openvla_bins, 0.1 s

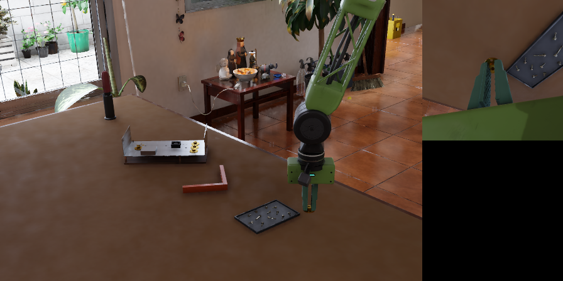R 249 178 1292, 4 92 39, -99 0 11, 9. Base. Camera 725, -4 -92 -39

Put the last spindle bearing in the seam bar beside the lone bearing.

128 128 128 128 128 128 0 146 118 126
